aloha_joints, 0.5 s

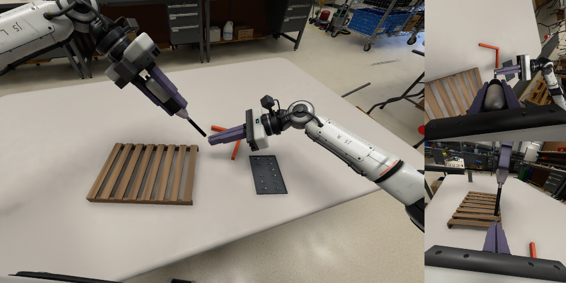R joints 56 28 -63 80 -69 55 -63, 519 47 101, 0 88 -47, 100 0 0, 2. L joints 94 49 -83 85 -59 78 36, 516 147 226, 0 -59 -81, 0 -81 59, 36. Torso joints 301. Base. Head 6 48. Camera 149 9 508, 66 7 -74, 11 -99 0
[1.641, 0.850, -1.454, 1.489, -1.033, 1.363, 0.633, 0.28, 0.984, 0.497, -1.098, 1.392, -1.199, 0.955, -1.100, 0.01, 0.301, 0.000, 0.000, 0.000, 0.111, 0.838]

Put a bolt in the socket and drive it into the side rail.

[1.642, 0.850, -1.454, 1.490, -1.033, 1.364, 0.634, 0.00, 1.002, 0.498, -1.105, 1.427, -1.212, 0.944, -1.052, 0.00, 0.301, 0.000, 0.000, 0.000, 0.112, 0.838]
